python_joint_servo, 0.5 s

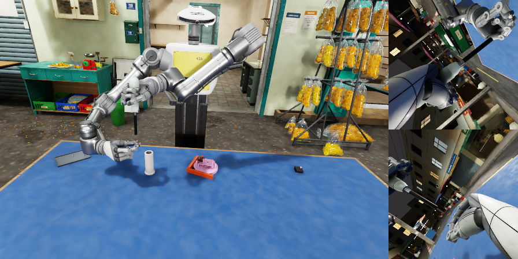R joints 27 43 -20 80 142 -53 3, 650 -186 190, -27 96 9, 96 26 3, 0, tips 19 45 122, 20 57 124, 7 49 67, -11 47 60. L joints 109 27 -115 93 -16 -42 48, 727 -184 399, 99 -9 -5, 10 99 14, 0, tips 19 -51 132, 17 -66 134, 7 -41 78, -9 -36 72. Torso joints 724. Base. Camera 1391 39 628, -90 -1 -43, -3 100 5
right.servo_j([0.478, 0.752, -0.354, 1.391, 2.477, -0.926, 0.045])
right.gripper.move(0.000)
right.move_thumb(0.019, 0.045, 0.122)
right.move_index(0.020, 0.057, 0.124)
right.move_middle(0.007, 0.049, 0.067)
right.move_ring(-0.011, 0.047, 0.060)
left.servo_j([1.901, 0.467, -2.004, 1.626, -0.281, -0.733, 0.839])
left.gripper.move(0.000)
left.move_thumb(0.019, -0.051, 0.132)
left.move_index(0.017, -0.066, 0.134)
left.move_middle(0.007, -0.041, 0.078)
left.move_ring(-0.009, -0.036, 0.072)
torso.move(0.724)
base.move(0.000, 0.000, 0.000)

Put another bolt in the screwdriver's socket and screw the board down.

right.servo_j([0.435, 0.647, -0.266, 1.323, 2.468, -0.941, 0.108])
right.move_thumb(0.019, 0.051, 0.120)
right.move_index(0.020, 0.051, 0.121)
right.move_middle(0.007, 0.049, 0.068)
right.move_ring(-0.011, 0.046, 0.060)
left.servo_j([1.902, 0.468, -2.004, 1.627, -0.277, -0.730, 0.840])
left.move_thumb(0.018, -0.052, 0.132)
left.move_middle(0.007, -0.042, 0.074)
left.move_ring(-0.011, -0.040, 0.066)
torso.move(0.725)
